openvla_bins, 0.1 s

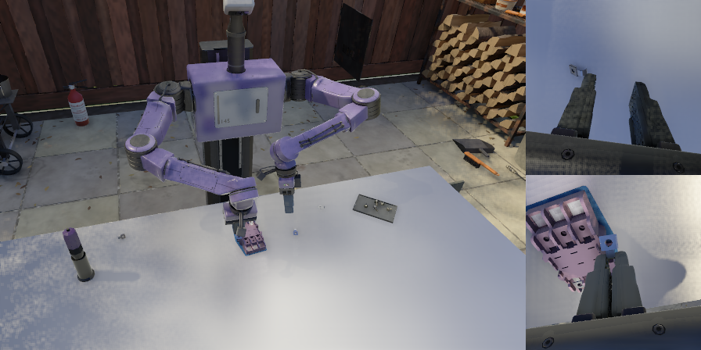R -80 170 1201, -12 61 78, -96 12 -24, 7. L 92 108 1307, 11 90 43, 10 -44 89, 36. Base. Camera 958, 4 -78 -62

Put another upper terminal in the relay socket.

130 130 131 129 126 125 0 138 126 133 127 108 117 97 128 128 128
